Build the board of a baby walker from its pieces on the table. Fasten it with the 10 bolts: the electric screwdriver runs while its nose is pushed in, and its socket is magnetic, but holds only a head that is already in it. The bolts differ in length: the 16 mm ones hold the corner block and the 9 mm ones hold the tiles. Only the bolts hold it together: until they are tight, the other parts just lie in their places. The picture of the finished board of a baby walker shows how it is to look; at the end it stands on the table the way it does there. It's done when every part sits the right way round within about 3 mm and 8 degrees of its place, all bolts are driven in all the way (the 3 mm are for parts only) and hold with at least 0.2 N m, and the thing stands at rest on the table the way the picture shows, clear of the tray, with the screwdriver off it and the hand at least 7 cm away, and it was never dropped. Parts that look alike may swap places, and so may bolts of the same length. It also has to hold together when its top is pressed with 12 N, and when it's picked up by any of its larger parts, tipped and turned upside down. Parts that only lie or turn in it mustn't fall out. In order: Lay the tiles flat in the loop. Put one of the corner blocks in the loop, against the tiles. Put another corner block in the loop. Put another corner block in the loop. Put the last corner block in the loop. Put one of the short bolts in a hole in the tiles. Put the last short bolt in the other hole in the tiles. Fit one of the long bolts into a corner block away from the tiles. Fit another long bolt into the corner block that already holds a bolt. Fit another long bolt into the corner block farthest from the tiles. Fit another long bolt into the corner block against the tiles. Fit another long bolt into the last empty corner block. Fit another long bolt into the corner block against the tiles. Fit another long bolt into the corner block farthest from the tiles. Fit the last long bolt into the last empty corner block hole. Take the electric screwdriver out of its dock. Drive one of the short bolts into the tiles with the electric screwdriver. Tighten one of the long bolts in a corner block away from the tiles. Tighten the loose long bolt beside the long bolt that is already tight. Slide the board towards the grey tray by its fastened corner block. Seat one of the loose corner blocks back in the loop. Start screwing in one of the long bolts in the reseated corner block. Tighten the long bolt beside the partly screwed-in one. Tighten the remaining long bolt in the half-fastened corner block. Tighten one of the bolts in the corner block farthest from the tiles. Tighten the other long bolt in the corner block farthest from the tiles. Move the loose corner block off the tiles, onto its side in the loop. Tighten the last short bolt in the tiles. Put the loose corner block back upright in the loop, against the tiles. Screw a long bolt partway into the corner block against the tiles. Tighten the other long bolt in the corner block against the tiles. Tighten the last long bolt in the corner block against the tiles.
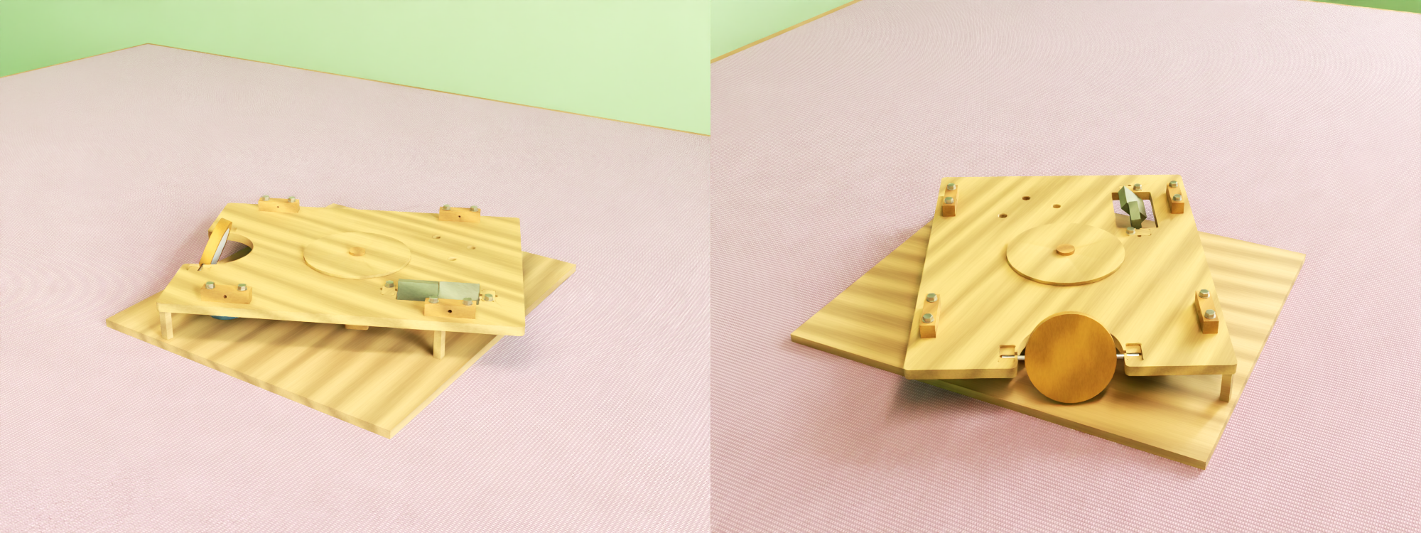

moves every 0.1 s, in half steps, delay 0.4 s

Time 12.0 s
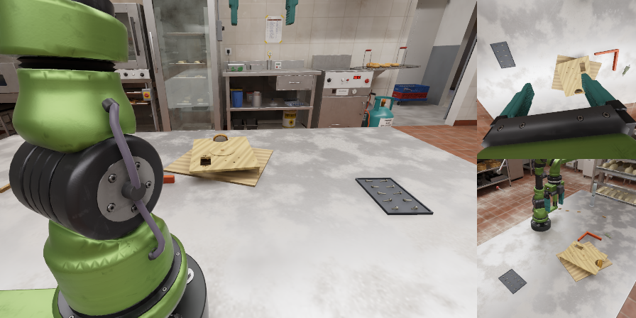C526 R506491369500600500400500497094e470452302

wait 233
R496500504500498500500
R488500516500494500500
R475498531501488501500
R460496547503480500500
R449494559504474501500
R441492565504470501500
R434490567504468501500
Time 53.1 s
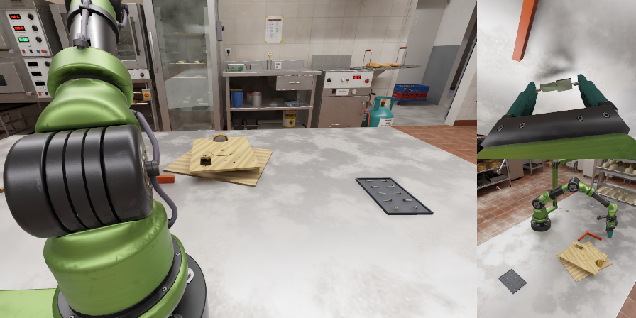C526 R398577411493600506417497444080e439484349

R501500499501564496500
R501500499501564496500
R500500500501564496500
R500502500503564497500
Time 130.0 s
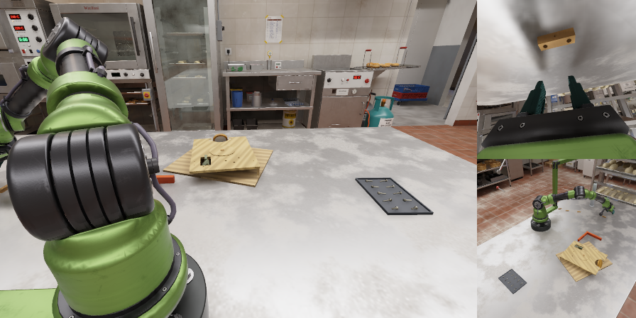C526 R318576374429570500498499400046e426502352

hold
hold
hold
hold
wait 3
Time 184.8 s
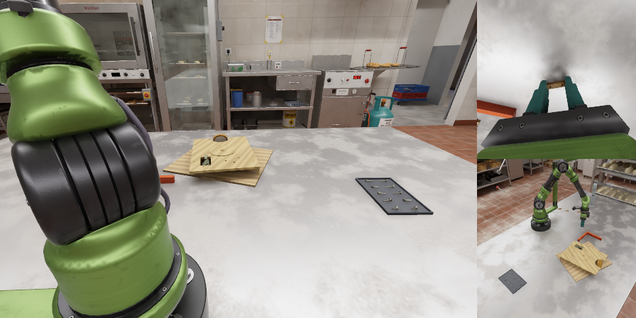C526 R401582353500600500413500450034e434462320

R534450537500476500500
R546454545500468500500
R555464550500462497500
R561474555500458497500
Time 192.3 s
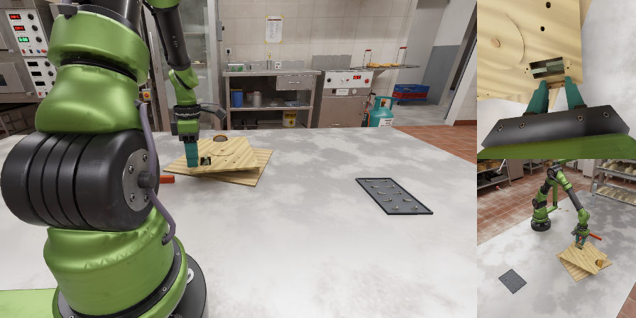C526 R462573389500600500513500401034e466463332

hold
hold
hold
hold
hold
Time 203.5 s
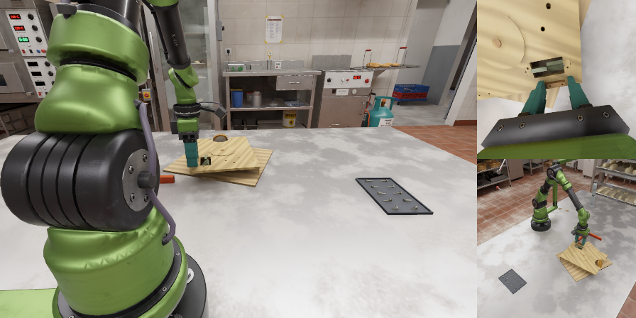C526 R462572389500600500513500401044e466463331

R421480482499552483497
R420486475502556483500
R422490470506558481500
R425492467509558481507
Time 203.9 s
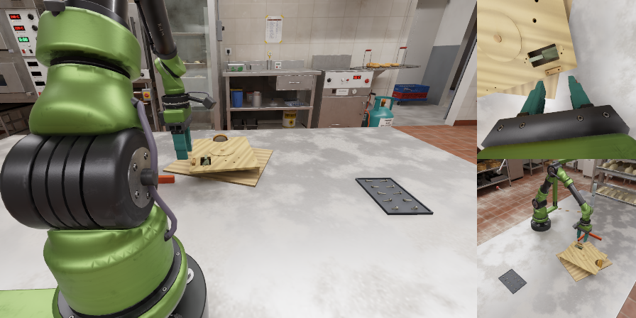C526 R455566388505600499497499400049e461461328

R428494467512558481500
R429496465515556481500
R427496464517556481500
R432498459522556482500
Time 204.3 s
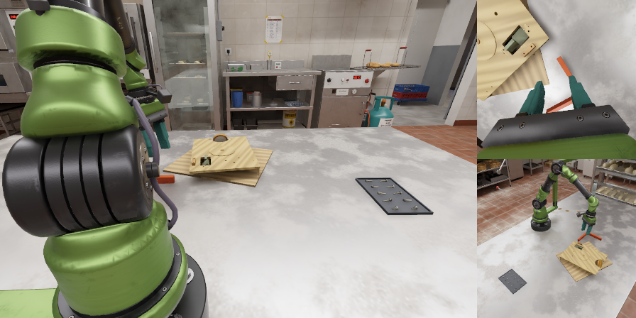C526 R438562383517599496458504409049e450460325

R434500456525554482500
R440500453529552483500
R442502450532552486500
R445504447536552487500
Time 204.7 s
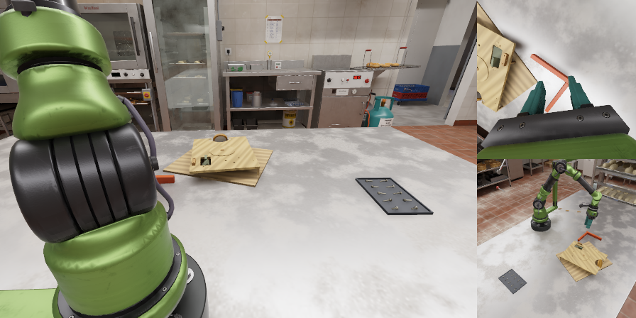C526 R423561375529596497427520435046e440462323

R448506447538550488500e465512482
R449508443539548490500e476512494
R453508441542546492500e477514498
R456510441544544497500e476514497
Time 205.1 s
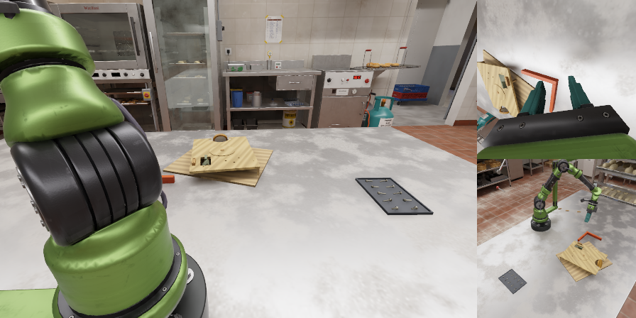C526 R410561365541591503413540473046e430464317

R459512441545544498500e476516500
R463514442545542501500e473522503
R465518444547540502500e469526504
R469528442550536505500e465532506
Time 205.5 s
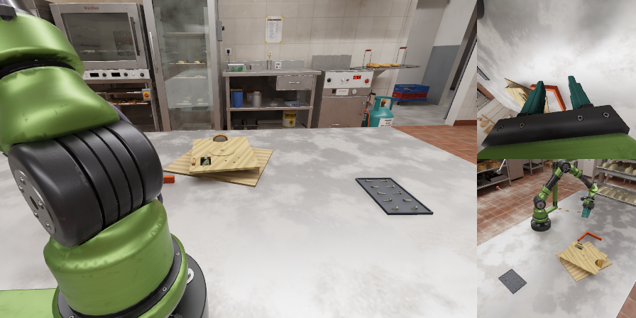C526 R399562353551585513414549517046e423466315

R473536440550534508500e459538506
R476542443546532509500e459544506
R479542449539526508500e458546505
R485534462529518507500e466540504
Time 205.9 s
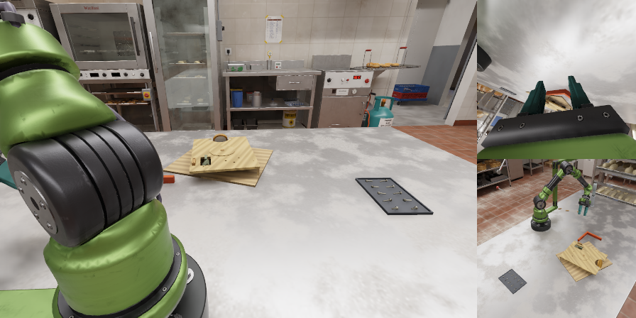C526 R391565341557579524426536557046e417471315

R490524478519512506500
R495514490510508504500
hold
hold
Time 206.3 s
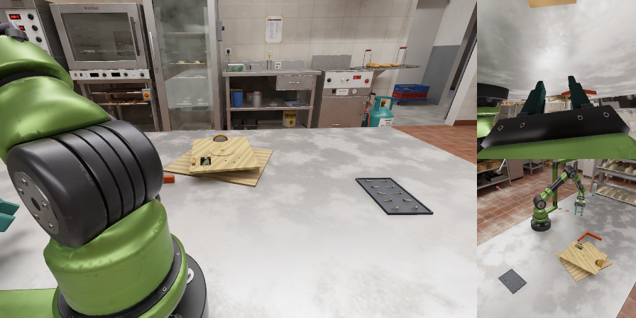C526 R386573330559572535439512578046e408480316

hold
hold
hold
hold
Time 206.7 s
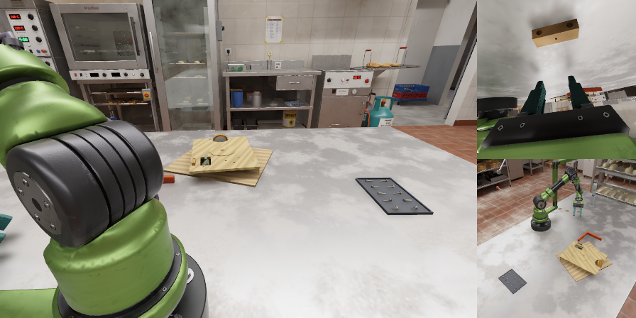C526 R385577326560569540445500584046e405483315

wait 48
R500498500497496500500e503502508
R499496499493492499500
R496494499484482496500e510500522
R490492496474472493500e516502533
R487490496467462492500e519500533
R484490496461456492500
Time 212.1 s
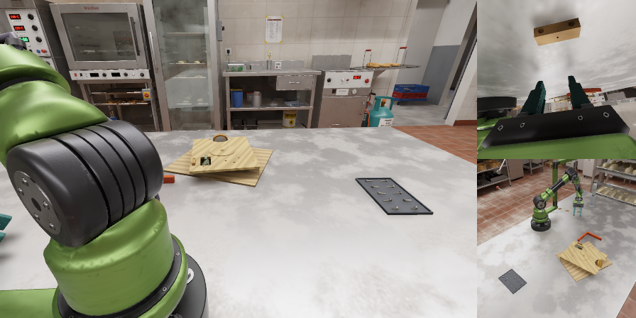C526 R385577326559570540443502582046e405483316

R484490496459450492500
R486492495459448492500
R486494495460448491500
R486498495461446492500
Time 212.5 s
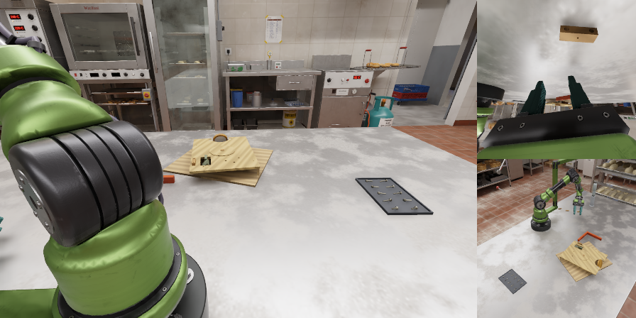C526 R382575325554575538427520565046e408483322

R486500495463444493500
R484498494464444495500
R484498494467444494500
R484498494467442494500
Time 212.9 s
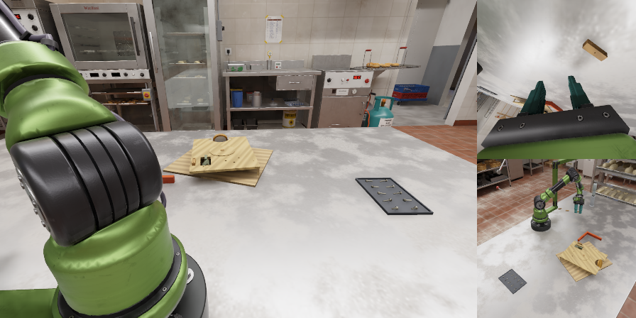C526 R379573324546583533411539525046e412481324

R484500494469440496500
R486500495470440497500
R486500495472440499500e518502522
R486502495473440500500
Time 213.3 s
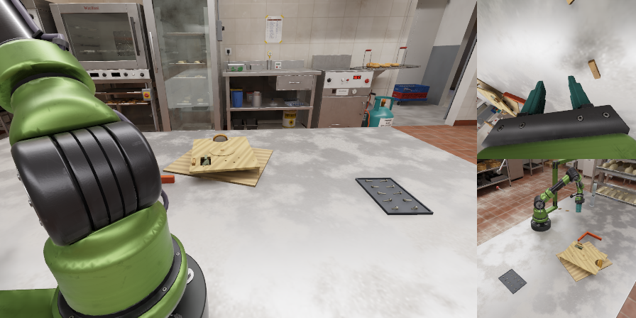C526 R376573323536589528413543476046e416479327

R487502494473438500500
R485502492476438500500
R484502494477438501500
R484502491479436502500e514510523
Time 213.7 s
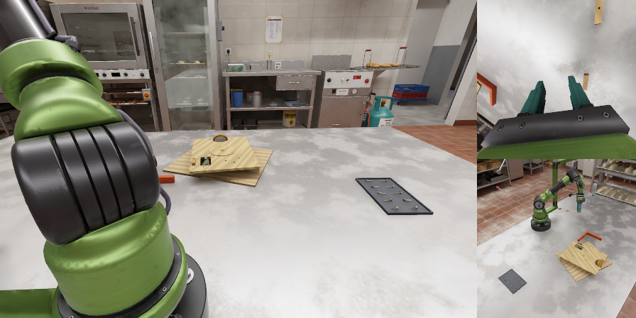C526 R373573322527594522434534433046e419479331

R484502491480436504500
R484502491480436507500
R485504492480436507500
R485506492483436506500
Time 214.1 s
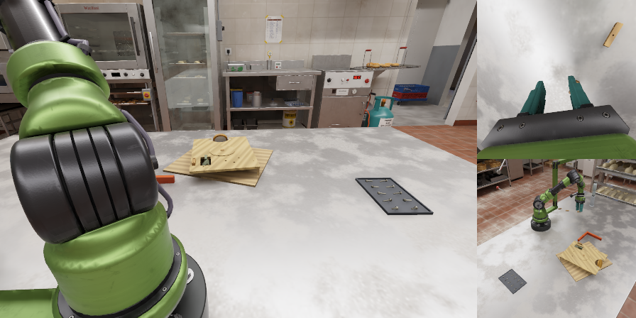C526 R370574320518597515472520406046e422479334

R487508494488438508500e511518524
R487508494489444509500
R490506496490456508500
R494506495493470505500
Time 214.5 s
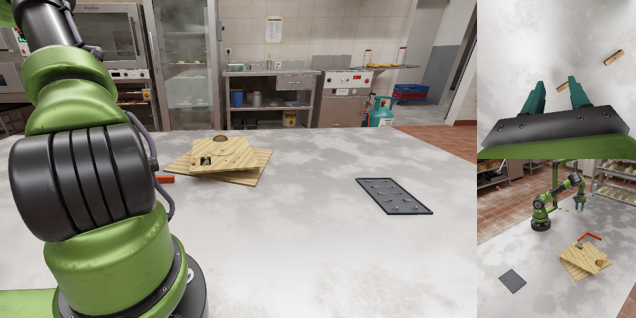C526 R366574318508599507519505402046e426481339

R496504496497484503500
R499502499499494501500
R500500500
hold
